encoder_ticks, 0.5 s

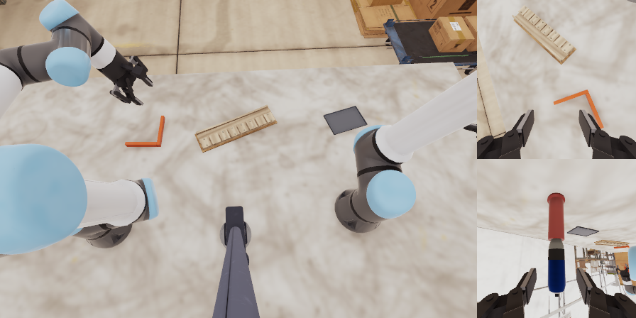R joints -99 11 109 66 54 -158, 284 -775 187, 68 57 -46, -64 77 0, 60. L joints -11 -15 124 105 70 -127, 439 276 211, 0 -34 -94, -91 40 -14, 67. Camera -100 -3 841, 41 -2 -91, -6 -100 0
925,2177,3293,2794,2666,253,60,1921,1877,3463,3247,2850,605,67

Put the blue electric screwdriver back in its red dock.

912,2189,3264,2765,2679,242,60,1922,1878,3463,3247,2850,606,67
